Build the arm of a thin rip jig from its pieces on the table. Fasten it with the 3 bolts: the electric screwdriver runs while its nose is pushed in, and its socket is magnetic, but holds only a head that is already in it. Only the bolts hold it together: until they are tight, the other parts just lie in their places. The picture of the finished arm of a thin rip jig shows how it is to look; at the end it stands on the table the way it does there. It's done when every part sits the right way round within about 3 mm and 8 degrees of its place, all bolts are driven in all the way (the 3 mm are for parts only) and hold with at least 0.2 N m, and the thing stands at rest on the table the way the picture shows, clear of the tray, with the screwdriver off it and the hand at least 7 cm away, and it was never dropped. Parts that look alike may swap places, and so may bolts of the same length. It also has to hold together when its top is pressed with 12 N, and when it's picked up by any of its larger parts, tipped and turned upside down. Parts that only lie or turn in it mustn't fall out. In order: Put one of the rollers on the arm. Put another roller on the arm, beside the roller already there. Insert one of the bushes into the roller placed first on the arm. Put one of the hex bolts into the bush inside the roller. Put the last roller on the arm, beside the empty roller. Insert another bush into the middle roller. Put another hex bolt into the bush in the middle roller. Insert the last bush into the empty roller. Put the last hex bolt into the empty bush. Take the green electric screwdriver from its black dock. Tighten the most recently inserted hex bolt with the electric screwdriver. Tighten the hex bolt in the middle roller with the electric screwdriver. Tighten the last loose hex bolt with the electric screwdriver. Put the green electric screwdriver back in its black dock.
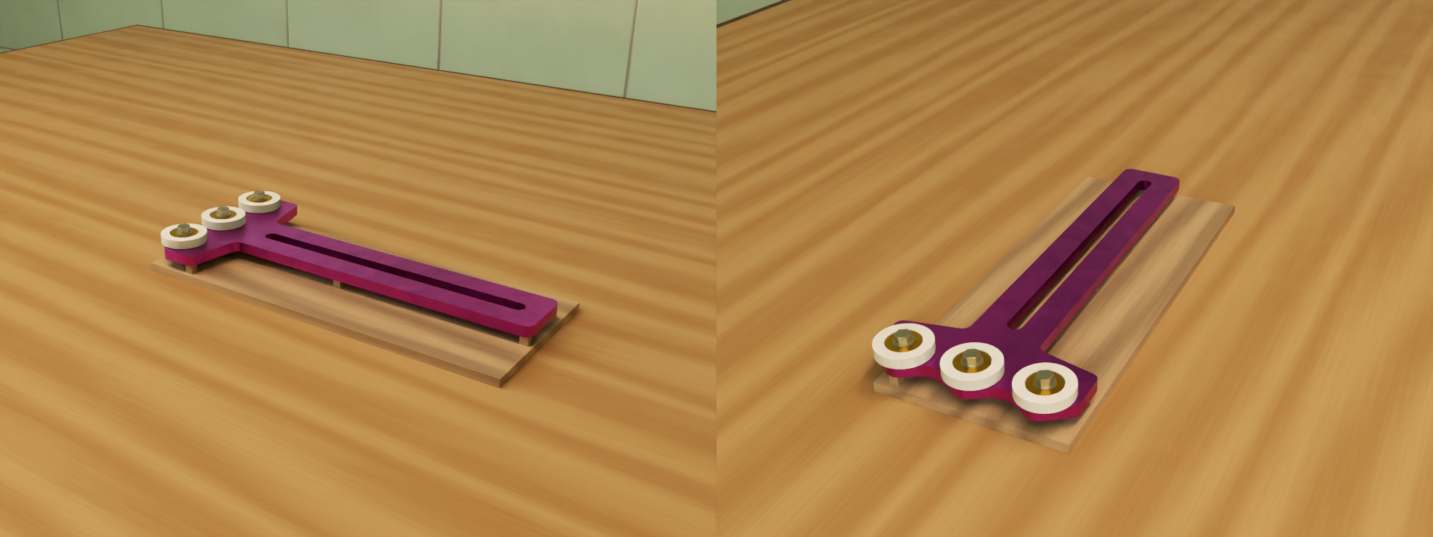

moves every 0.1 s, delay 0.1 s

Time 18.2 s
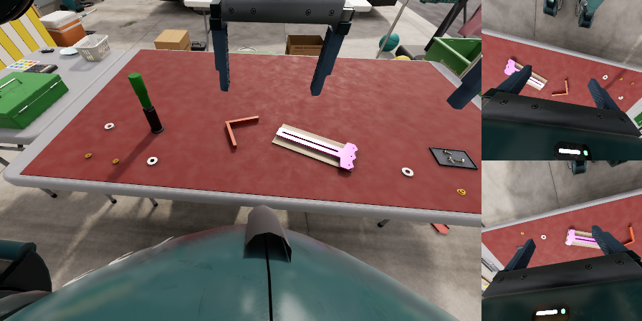C552 R587544303500600500400500510110e618492235 L510541309500600501400500509110e437509310

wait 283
B502500500
B511500500
B526500500
B541500500
B551500500
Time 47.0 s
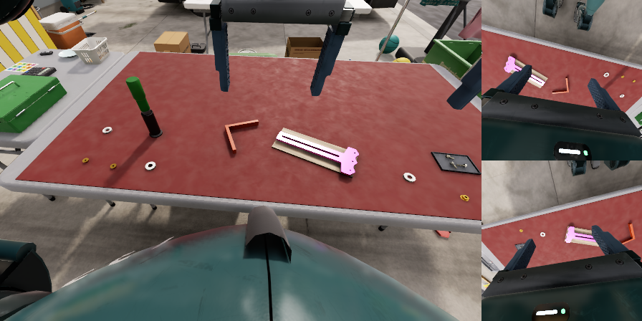C552 R587544303500600501400500510110e618493233 L510541309500600501400500509110e437509308

B555500499
B553500499
B546500500
B534500500
B519500500
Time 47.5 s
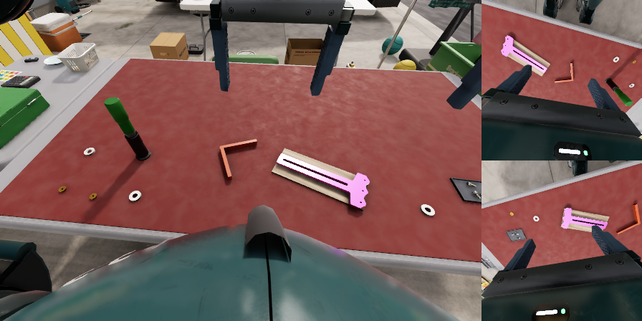C552 R587544303500600500400500510110e618492232 L510542309500600501400500509110e437509307

hold
hold
hold
hold
hold
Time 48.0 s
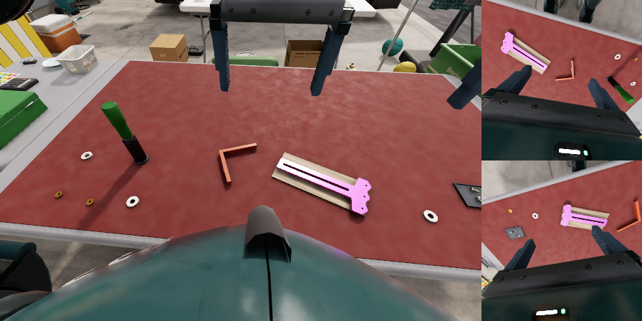C552 R587544303500600500400500510110e618492235 L510541309500600501400500509110e438509310

hold
hold
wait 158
L499500500500500500460
L492502501500497500460e491497498
L483506502500493500460e479492494
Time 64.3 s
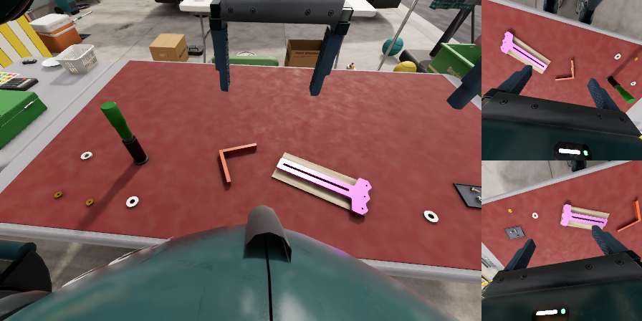C552 R587544303500600500400500510110e618492235 L509542309500600501400500509104e437509310

L471510503500488500460e466488488
L460513504500484500461e456493486
L454515504500481500500
L451517505500480500500
L451518505500480500500
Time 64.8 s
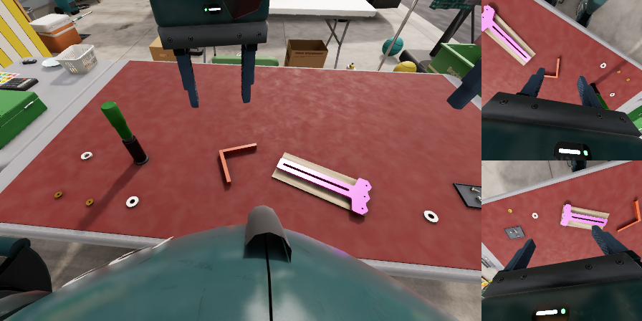C552 R587544303500600500400500510110e618492235 L490548311500600501402500481059e418507304

L451517505500480500500e455513480
L452518506500479500500
L452518506499479500500
L451518505499480501500
L450518504500480501500
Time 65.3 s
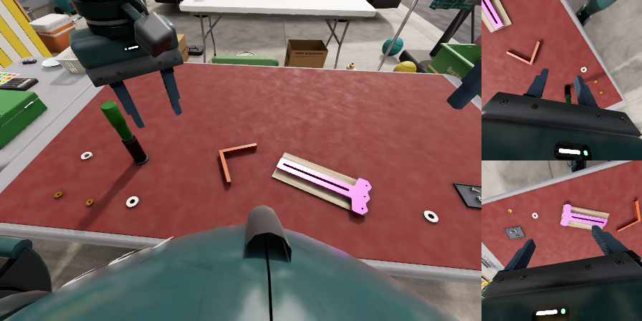C552 R587544303500600500400500510110e618492235 L463558314501600500416501445052e394516293

L450518504500480501500e466518467
L450517505500480501500
L450517506500480500500
L451518505500480500500
L451517505500479501500
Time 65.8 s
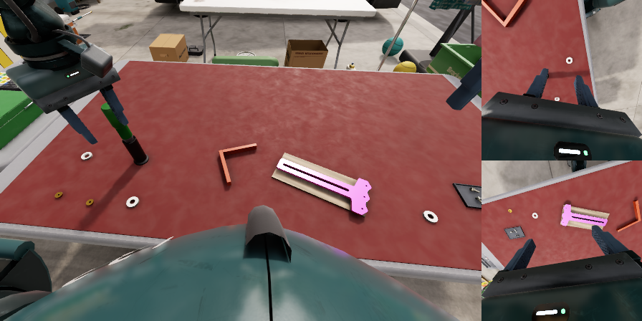C552 R587545303500600500400500510110e618493235 L436568316500600500443500418052e376527276

L452517505500479501500
L452518505500480501500
L451518505500480500500
L452519507500480500500
L453520510500480501500
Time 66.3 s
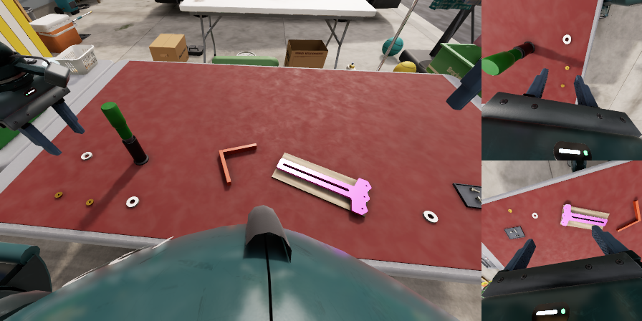C552 R587545303500600500400500510110e618493235 L409578319500600500478500402052e368537259

L457523516500481501500
L463527522501482500500
L469530527501484500500
L473532531500485501500
L476534532500486501500
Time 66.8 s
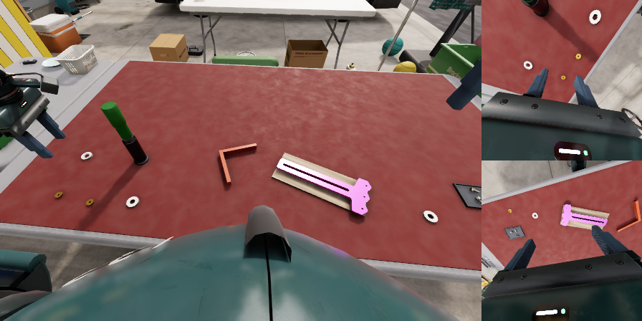C552 R587544303500600500400500510110e618493235 L388592329500600500512500401052e368539256

L477535533501486501500
L478534533501486500500
L479533533501487500500e514501533
Re500501500 L479534532501487500500
L479534531501487500500e520509536
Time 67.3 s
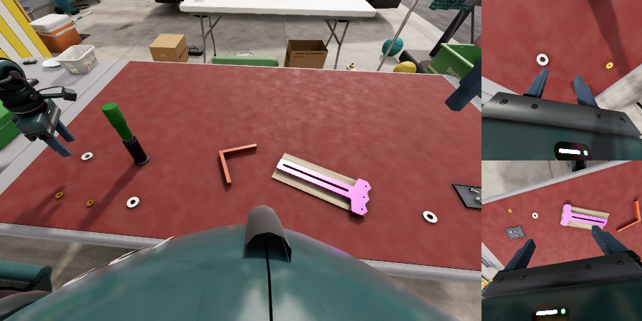C552 R587545303500600500400500510110e618493235 L375612346500600499537499407052e373541271

Re499502500 L484533524501490501500
L491530517501494501500e516512524
L496526509
L499516505
L500510501501500500500
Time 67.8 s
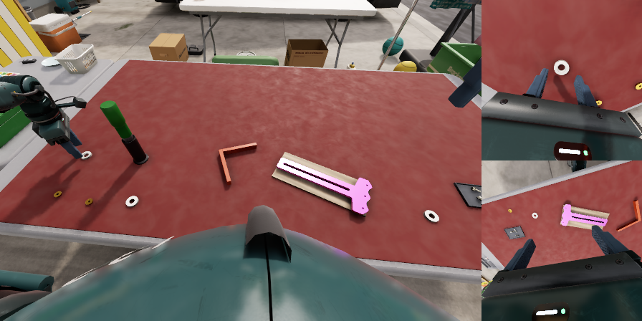C552 R587544303500600500400500510110e618492235 L368626355499600499549500413052e382545286

hold
hold
hold
L500500500
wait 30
L501503501500500500490
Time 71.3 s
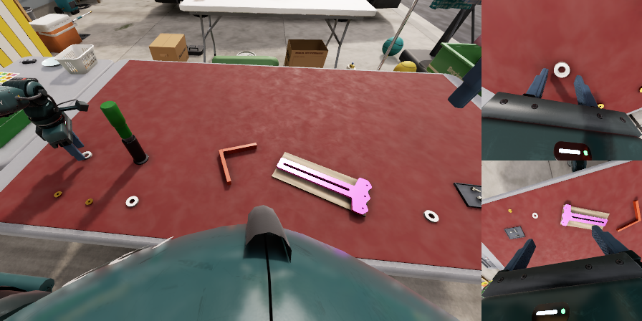C552 R587544303500600500400500510110e618492235 L368627355499600500549500413052e382547286

L503508502
L504511502
L502511501
L501510501
L500507501
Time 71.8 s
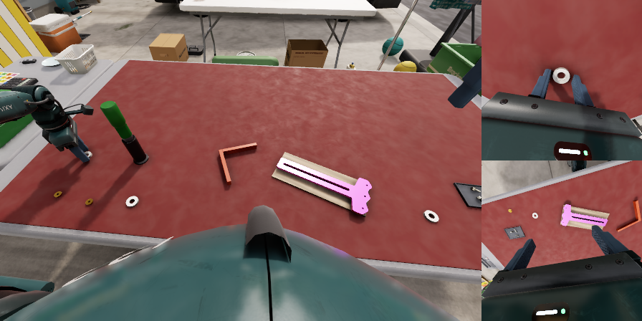C552 R587544303500600500400500510110e618492235 L369632356499600500549500413042e384549288

L500503500
hold
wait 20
L500500500
L500498500
L499497500
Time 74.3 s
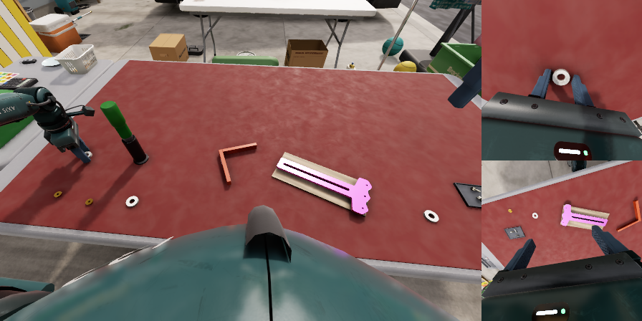C552 R587544303500600500400500510110e618492235 L369632356499600500549500413042e384549288

hold
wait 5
L500500500500500500479
hold
hold
hold
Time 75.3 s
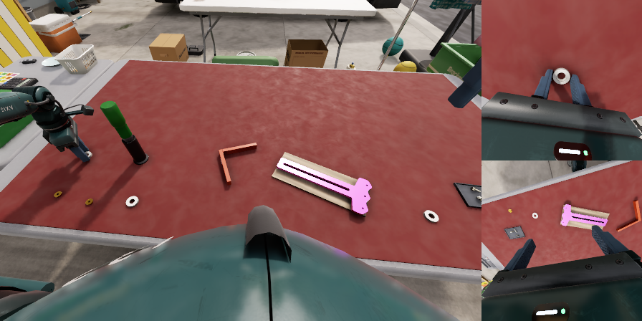C552 R587544303500600500400500510110e618492235 L369632356499600500549500413032e384549288

hold
hold
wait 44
L500492500
L500482499
L502471494
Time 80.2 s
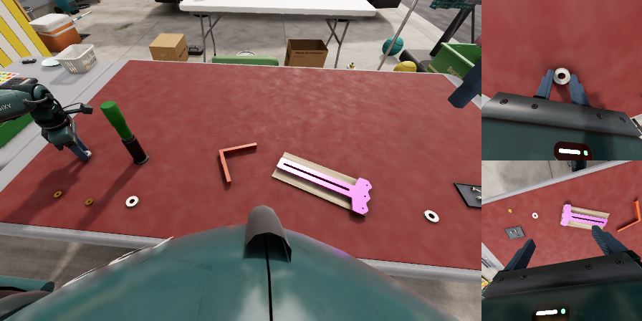C552 R587544303500600500400500510110e618492235 L369629356499600500549500413032e383548287

L506463487
L512464476
L517469466
L519473460
L519476458
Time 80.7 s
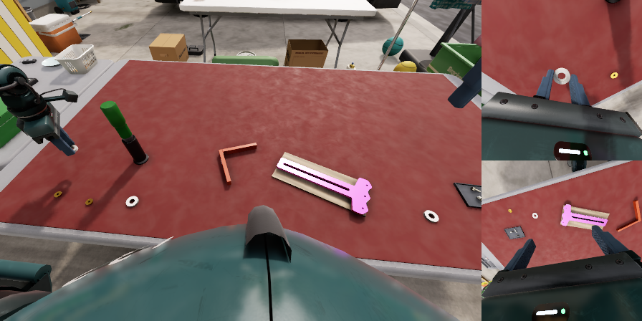C552 R587544303500600500400500510110e618492235 L375612344499600501549501413032e374540273

L519476458
L520475459
L527481464
L535488469
L544495477
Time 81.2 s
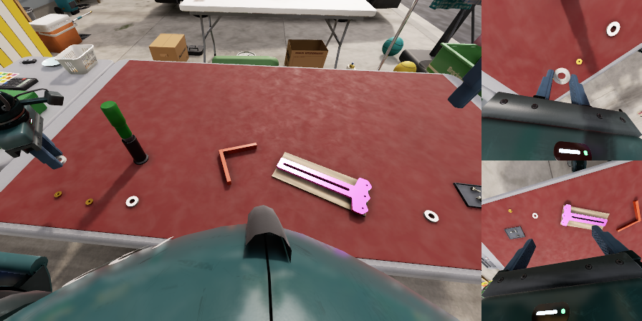C552 R587544303500600500400500510110e618492235 L388600323499600501549501413032e367541252

L549501484
L552505488
L552505489
L552505490e506493526
L552505491
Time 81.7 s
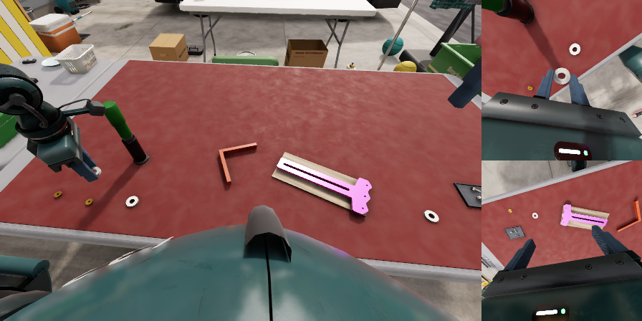C552 R587544303500600500400500510110e618492235 L415601315499600501549501413032e368540255

L553504492
L552504491e515494538
Re499502500 L552502491
L551503490e523493542
L551503490
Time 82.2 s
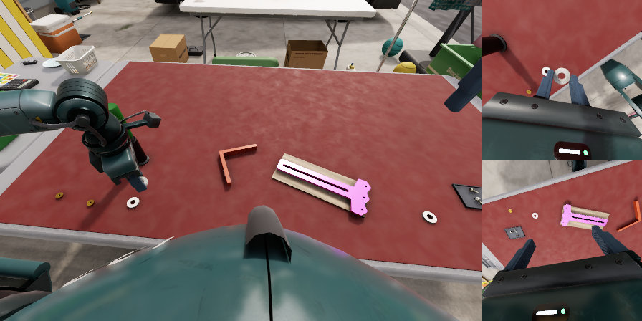C552 R587545303500600500400500510110e618492235 L443604311500600500549501413032e375538275

L552502491
L551504491
L547504492e539499537
L541503493
L534503493
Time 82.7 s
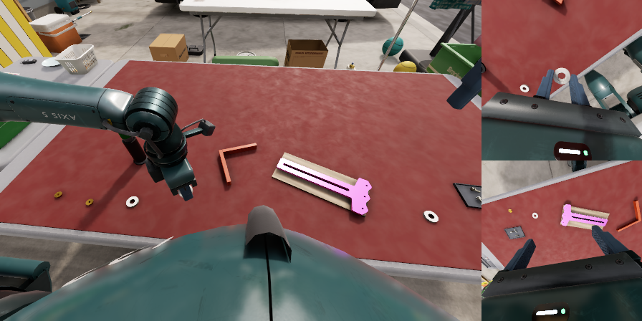C552 R587544303500600500400500510110e618492235 L470605306500600500549500413032e394535299

L525502495
L516502496
L508501498
L503500500
hold
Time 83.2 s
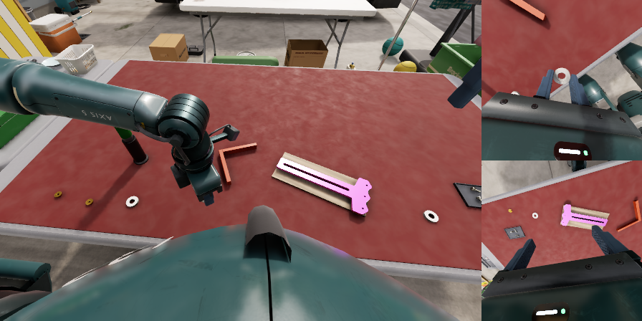C552 R587544303500600500400500510110e618492235 L480606304500600500549500413032e406536307

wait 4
B500499500
B500495500
B500488500
B500481500
B500475500
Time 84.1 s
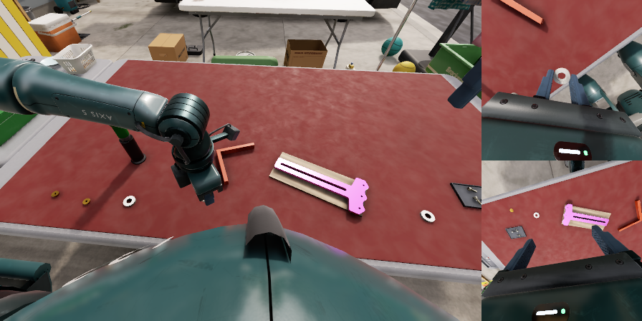C552 R587544303500600500400500510110e617492235 L480606304501600500549500413032e405536307

B500470500
B500468500
B501467500
B501467500
B500469500
